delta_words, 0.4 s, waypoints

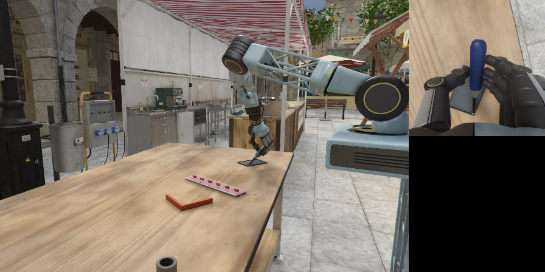R 339 341 1577, 26 92 29, 75 0 -66, 25, tips 0 -25 175, 30 23 178, 0 23 177, -30 23 177. Base. Camera 1177, 0 16 99, 100 0 0

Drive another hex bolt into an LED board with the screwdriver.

R left 4 down 4 near 4 ccw 1 close 14t500524491i500487496m500486495r500487495 B500500500
